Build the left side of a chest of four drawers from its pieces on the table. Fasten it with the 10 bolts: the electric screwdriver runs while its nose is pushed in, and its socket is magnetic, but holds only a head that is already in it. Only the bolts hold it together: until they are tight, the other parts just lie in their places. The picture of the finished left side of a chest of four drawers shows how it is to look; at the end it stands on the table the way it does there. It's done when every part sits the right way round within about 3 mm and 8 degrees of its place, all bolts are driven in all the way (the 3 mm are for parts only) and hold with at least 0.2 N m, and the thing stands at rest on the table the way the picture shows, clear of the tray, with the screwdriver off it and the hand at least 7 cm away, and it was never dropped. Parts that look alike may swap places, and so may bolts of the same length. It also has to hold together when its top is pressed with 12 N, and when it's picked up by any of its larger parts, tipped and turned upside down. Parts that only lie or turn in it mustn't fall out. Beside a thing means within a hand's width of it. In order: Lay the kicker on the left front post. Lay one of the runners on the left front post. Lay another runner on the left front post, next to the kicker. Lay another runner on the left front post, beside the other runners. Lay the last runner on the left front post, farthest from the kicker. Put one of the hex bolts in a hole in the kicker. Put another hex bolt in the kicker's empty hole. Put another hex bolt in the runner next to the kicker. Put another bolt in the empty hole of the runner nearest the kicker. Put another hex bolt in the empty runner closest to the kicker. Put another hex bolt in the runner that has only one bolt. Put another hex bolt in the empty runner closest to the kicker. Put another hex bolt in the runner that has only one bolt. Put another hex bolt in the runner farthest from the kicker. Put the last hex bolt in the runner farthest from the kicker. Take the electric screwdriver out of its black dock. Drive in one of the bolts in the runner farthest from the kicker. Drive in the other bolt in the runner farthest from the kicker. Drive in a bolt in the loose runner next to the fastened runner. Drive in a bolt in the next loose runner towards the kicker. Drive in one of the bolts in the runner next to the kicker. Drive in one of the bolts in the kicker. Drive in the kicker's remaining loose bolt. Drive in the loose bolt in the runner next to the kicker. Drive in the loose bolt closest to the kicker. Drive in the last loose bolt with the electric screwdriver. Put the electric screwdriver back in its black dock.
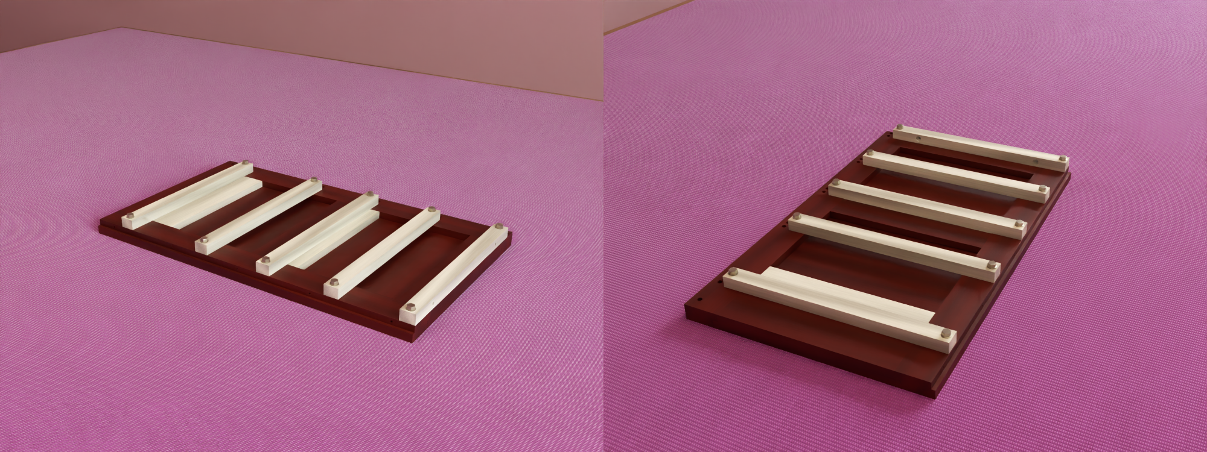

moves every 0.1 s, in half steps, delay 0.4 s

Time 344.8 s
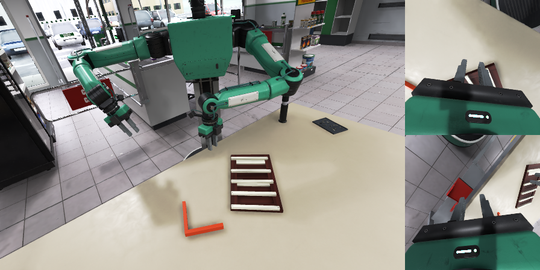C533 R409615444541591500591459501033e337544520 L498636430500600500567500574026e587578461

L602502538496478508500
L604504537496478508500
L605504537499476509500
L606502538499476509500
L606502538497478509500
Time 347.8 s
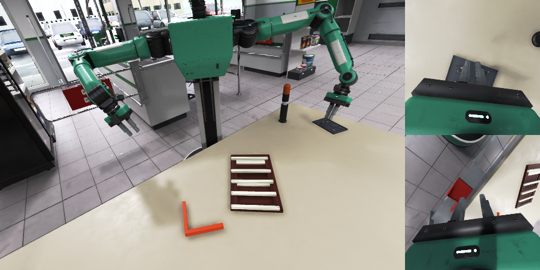C533 R409615444541591500591459501033e337544520 L657645484461588474451504587010e657529559

hold
hold
hold
hold
hold
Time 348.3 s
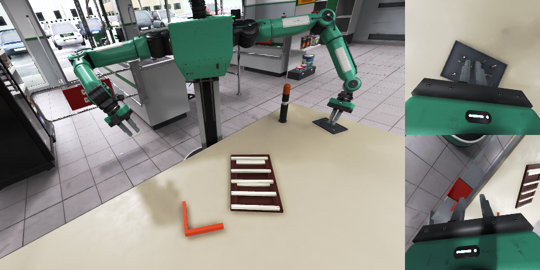C533 R410615443541591500591459501033e337544520 L662655485459587473445500583010e658535554

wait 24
L499500503
L499506503500502500500
L498508501
L498508501500502500500
L501506502
L501506502
L498506501
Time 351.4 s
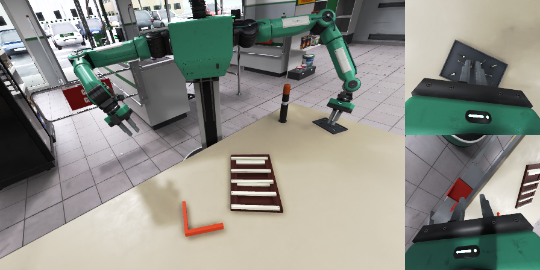C533 R409615444541591500591459501033e337544520 L662655485459587473445500584010e658536554

L498504501
L499502503
hold
L499500503
L500498500
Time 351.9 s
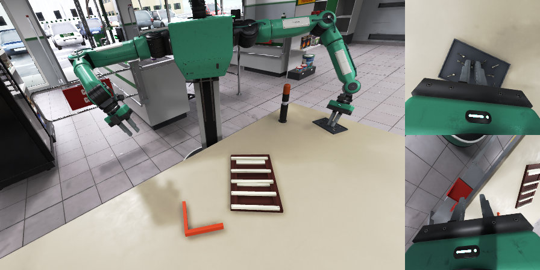C533 R410615444541591500591459501033e337544520 L662658485458587473446500584010e658538552

hold
hold
L499498503
hold
hold
hold
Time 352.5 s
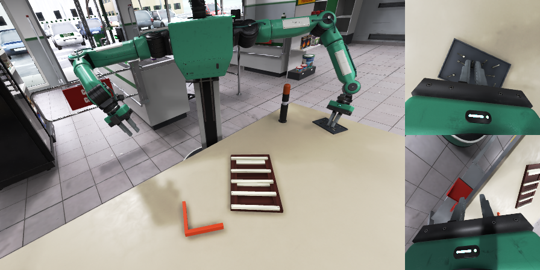C533 R410615444541591500591459501033e337544520 L662658485459587473446500584010e658538552

L499498503500500500497
hold
L500498500500500500497
hold
hold
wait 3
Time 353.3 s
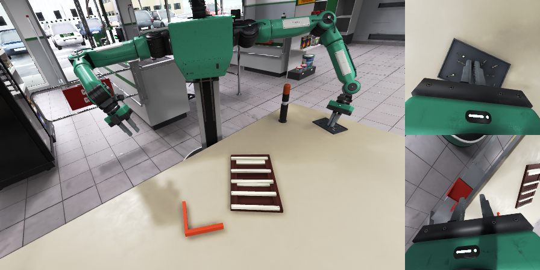C533 R410615444541591500591459501033e337544520 L662658485458587473446500584006e658538552

hold
hold
L499498503
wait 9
L498484501497502499500
L498462501495504497500
L484448490490510495500
L463446474484518490500
L442456455479524488500
L428472443477526486500
L421482434477526486500
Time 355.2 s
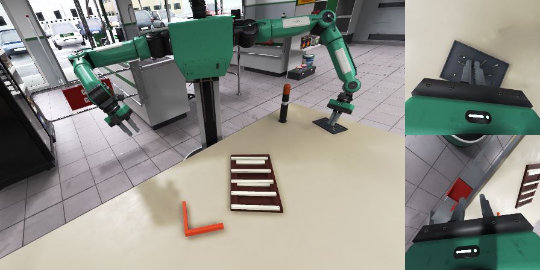C533 R410615443541591500591459501033e337544520 L662655485459587473447502585006e658535554

L421486432479526486500
L421490434478526484500
L417492436478526484500
L417490436478526484500
L419490435478524482500
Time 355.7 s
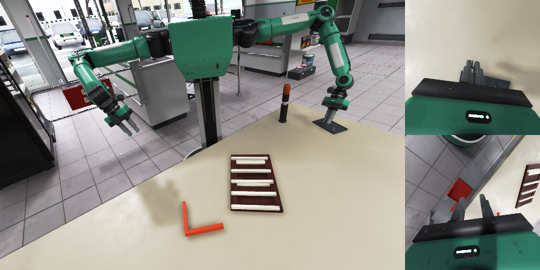C533 R409615444541591500591459501033e337544520 L646645472462586465467523592006e658532557

L419492433478524482500
L419494435480524481500
L417492436479526479500
L420492437479524479500
L419492435479524479500
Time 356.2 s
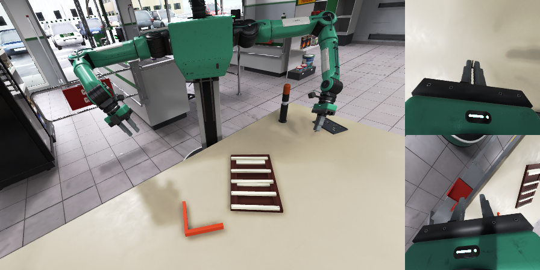C533 R409615444541591500591459501033e337544520 L625643454466584457495544590006e658539549

L421494434481524479500
L419492435480524477500
L417492436480524477500e476548430
L417494434480524477500
L417494434482522476500
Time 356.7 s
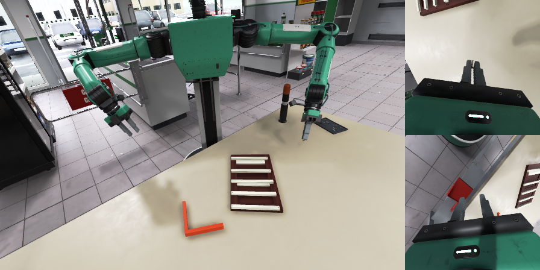C533 R409615444541591500591459501033e337544520 L603642436470580449524559577006e657551536

L418496437482522476500
L420494437482522474500
L422494436482522474500
L417492436484522474500
L417492436484522474500
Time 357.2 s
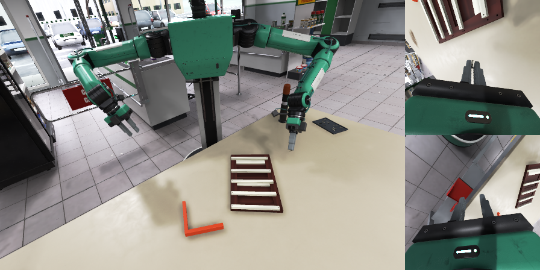C533 R409615444541591500591459501033e337544520 L578640416475576440555562556006e648567514

L418494437484520474500
L418494437484520474500
L416496438485520473500
L420496439485520473500
L420496439485520471500e421502426
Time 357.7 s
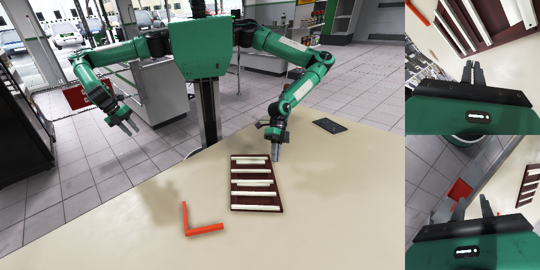C533 R409615443541591500591459501033e337544520 L556639399480572433578553533006e632577494

L420498439485520471500
L420500437487518471500
L420504439487518471500
L421506441487518471500
L440522456490516474500
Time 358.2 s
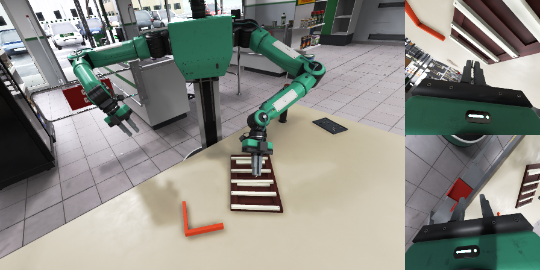C533 R409615444541591500591459501033e337544520 L533639381484566427594533510006e612579474

L465540475491512478500
L487546491493508485500
L498540501496504495500
L505526503
L503512503500500500500
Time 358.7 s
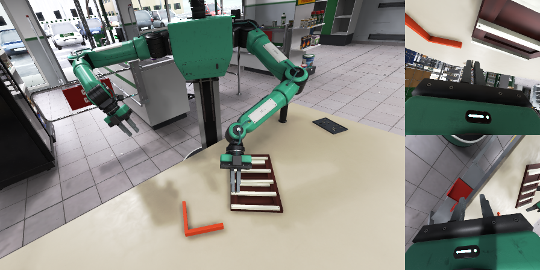C533 R409615443541591500591459501033e337544520 L513643366489562422599507492006e589580463

hold
hold
hold
hold
hold
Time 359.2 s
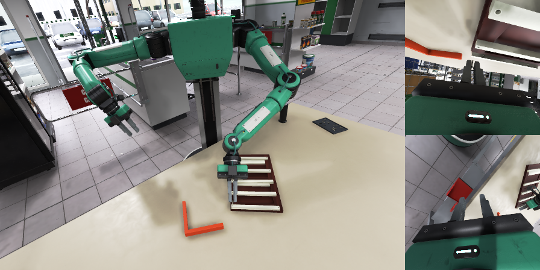C533 R409615444541591500591459501033e337544520 L512650366490560421599502489006e586583463

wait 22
L501500504
L501502504
L501506504
L501506502
L501504502
L503502501
hold
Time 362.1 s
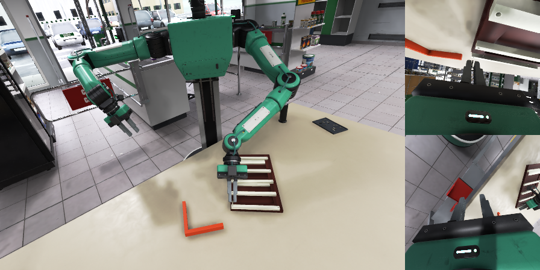C533 R409615444541591500591459501033e337544520 L512651366490560421599502489006e586584464

L503500503
L501500504
hold
L501500502
L503502501
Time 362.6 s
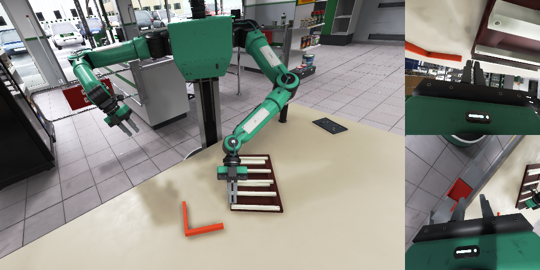C533 R409615444541591500591459501033e337544520 L512652366490560421599502489006e585584464

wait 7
L503500501
L503498501
hold
hold
hold
hold
hold
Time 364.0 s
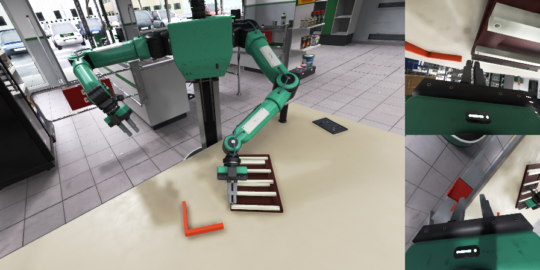C533 R409615443541591500591459501033e337544520 L512652366490560421599502489006e585585464

hold
hold
hold
hold
hold
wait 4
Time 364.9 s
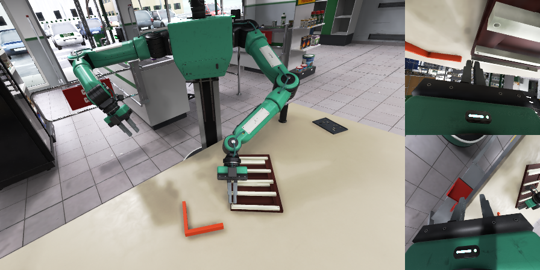C533 R409615444541591500591459501033e337544520 L512652366490560421599502489006e585584464

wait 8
L501496502
L503494501
hold
L503498501
L501500502
hold
L503500503
L503500503
L503500501
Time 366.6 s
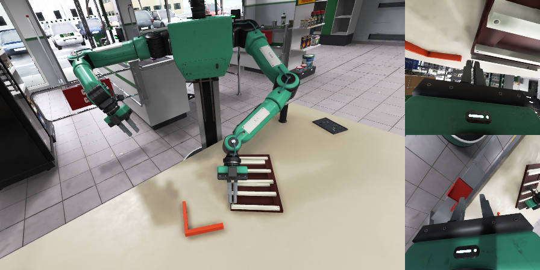C533 R409615444541591500591459501033e337544520 L512652366490560421599502489006e585584464

hold
L501502502
hold
hold
hold
hold
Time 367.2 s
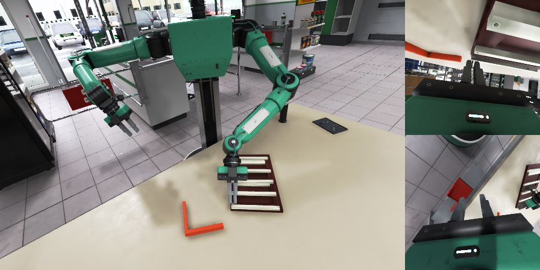C533 R409615444541591500591459501033e337544520 L512653366490560421599502489006e585585464

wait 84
L503498501500500500507
hold
hold
L501482504
L501458504500498500500
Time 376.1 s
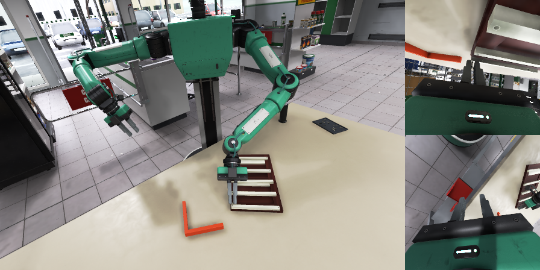C533 R409615444541591500591459501033e337544520 L512653366490560421599502489013e585585464

L519446513503492501500
L543448531505488503500
L567462548507486502500
L583478560507484502500
L590488567505484503500
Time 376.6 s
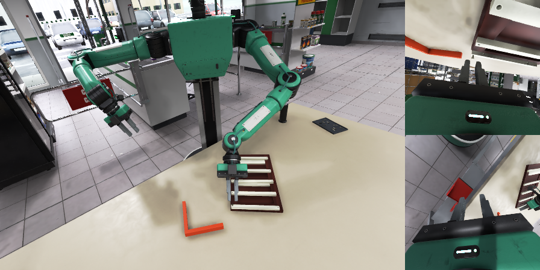C533 R409615443541591500591459501033e337544520 L512648366491561421600502490013e586583463

L590494567504484501500
L589496565506482500500
L589498565507482502500
L591498564505482503500e565484547
L593498565504482501500
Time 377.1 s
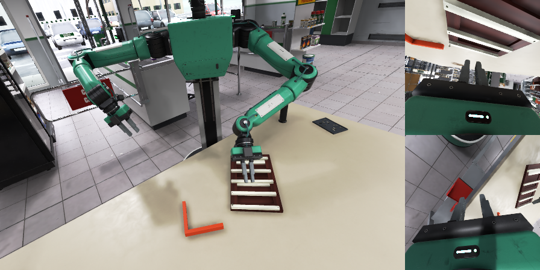C533 R409615444541591500591459501033e337544520 L532640380501565424600504505013e605578470

L591498564504484501500
L592500566504484501500
L591498564504482501500
L591500564504482499500
L588500563502482499500
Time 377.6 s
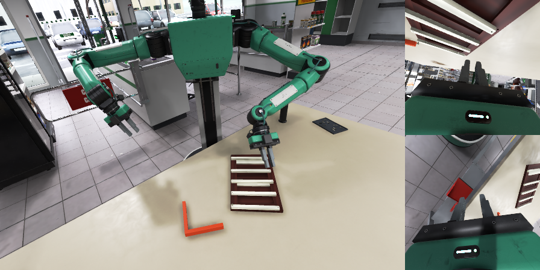C533 R409615444541591500591459501033e337544520 L559640399513569428597505522013e627574486

L588498563503482501500
L592498566504482501500
L589498565504482499500
L589500565502482499500
L590500567502482499500
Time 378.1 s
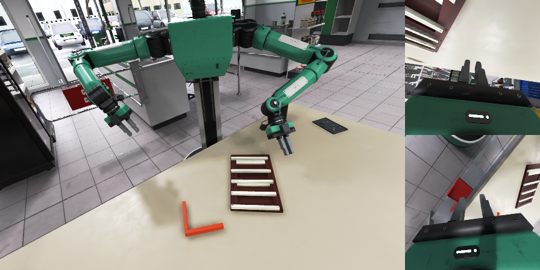C533 R409615444541591500591459501033e337544520 L583640415524571433592505538013e642569503

L590500567502484499500
L589500565502484499500
L591500564502482499500
L587500563502482499500
L589502565502482499500
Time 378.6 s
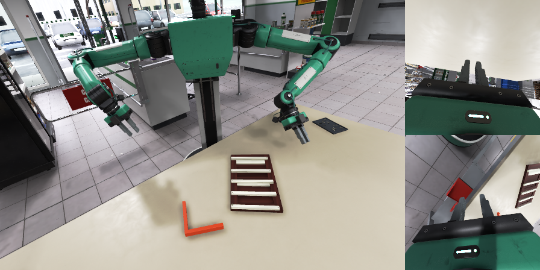C533 R409615444541591500591459501033e337544520 L607640433534572440585504552013e652560521

L589502565499482498500
L592502566499482498500
L589502565501482497500
L590502567501482497500
L590504567499482498500
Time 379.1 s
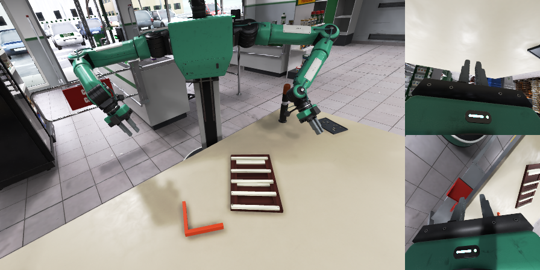C533 R409615444541591500591459501033e337544520 L632640450544572447575503566013e657549538

L590504567499482498500
L589504565499484498500e499472538
L587508563499484498500
L582514561499484498500
L563528548499484498500
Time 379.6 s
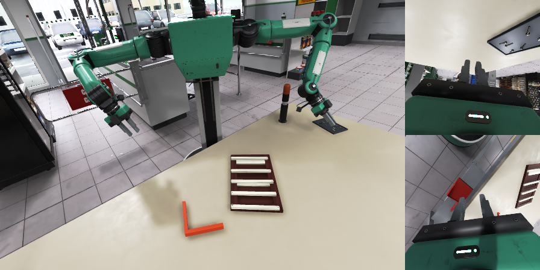C533 R409615444541591500591459501033e337544520 L654642465552572454565502576013e658540549

L535544527499488498500
L514548510499492498500
L504540505
L499522503
hold
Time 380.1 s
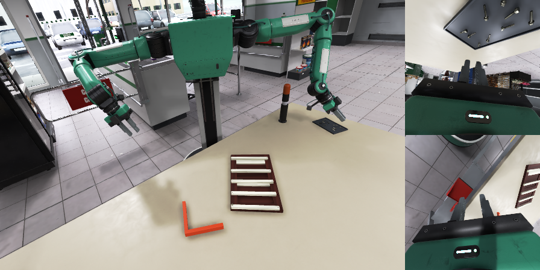C533 R409615444541591500591459501033e337544520 L675648479560570462553501585013e658535554

L499498503
L499498503
hold
hold
hold
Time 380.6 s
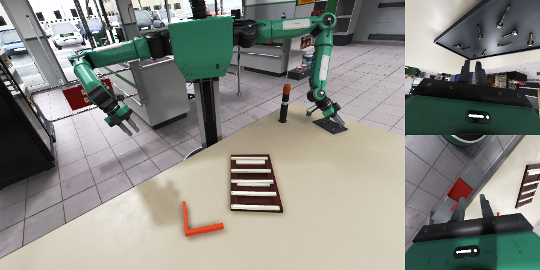C533 R410615444541591500591459501033e337544520 L675654480561570463551501586013e658539551

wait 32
L499502503500502500500
L497506503500504500500
L497510503500506500500
L497508503
L499506503
L499506503
L498506501
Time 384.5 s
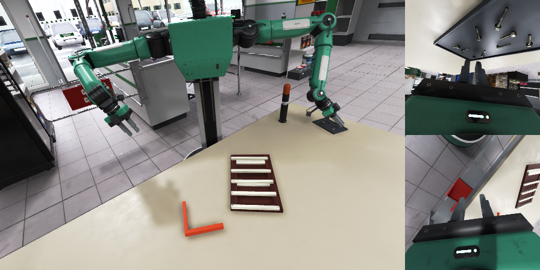C533 R409615444541591500591459501033e337544520 L675655480560570462553501585013e658540550

L500504500
L501502502
hold
hold
L499498503
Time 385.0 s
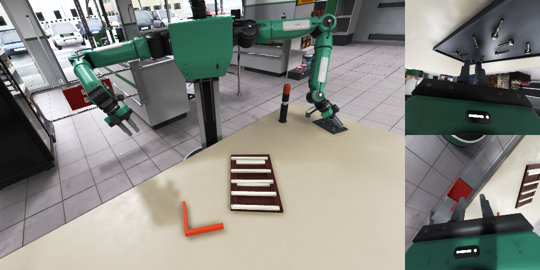C533 R409615444541591500591459501033e337544520 L675657480560570461554501584013e658541550

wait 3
L500498500
hold
hold
L499498503500500500496
hold
hold
L501498502499500498497
hold
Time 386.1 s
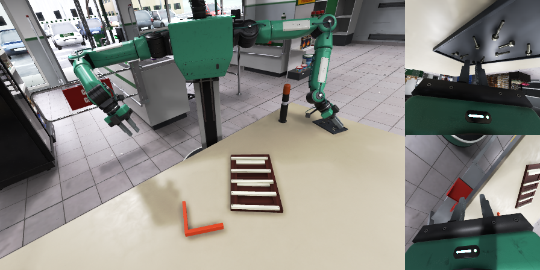C533 R409615444541591500591459501033e337544520 L675658480560570461554501584013e658541549

L500498500500500500500
hold
L499498503
hold
hold
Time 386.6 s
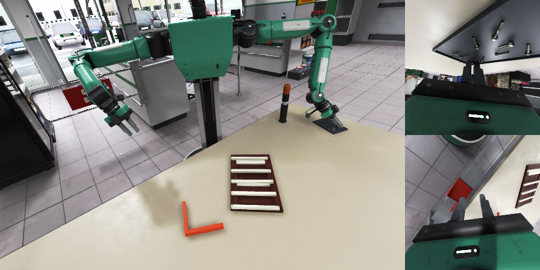C533 R409615444541591500591459501033e337544520 L675658480560570461554500584006e658541549

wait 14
L500492500
L500472500499500503500
L494452495496498508500
L477444480492494515500
L456450459490492522500
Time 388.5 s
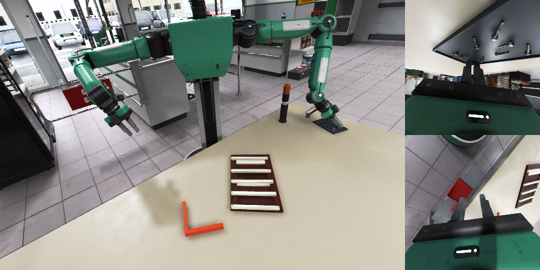C533 R409615444541591500591459501033e337544520 L675658480560570461554501584006e658541549

L437464440489492526500
L428476428489492526500
L424484425491490526500
L422486424492490528500
L423488426492490528500
